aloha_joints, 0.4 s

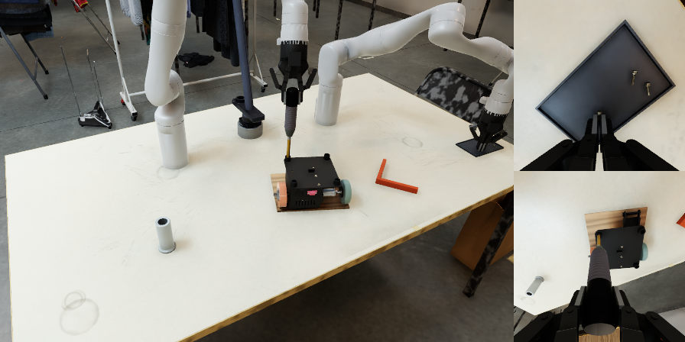R joints 36 14 -31 95 29 77 76, 344 -46 313, 30 -17 -94, 50 87 1, 33. L joints -14 63 52 75 -50 65 -63, 517 700 28, -1 1 -100, 72 69 0, 2. Camera 1190 -627 787, -71 39 -59, 48 88 1
[-0.252, 1.101, 0.904, 1.308, -0.875, 1.140, -1.102, 0.02, 0.622, 0.251, -0.547, 1.656, 0.501, 1.339, 1.326, 0.39]

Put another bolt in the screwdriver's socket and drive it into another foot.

[-0.252, 1.101, 0.904, 1.308, -0.875, 1.140, -1.101, 0.00, 0.610, 0.248, -0.546, 1.658, 0.495, 1.333, 1.340, 0.28]
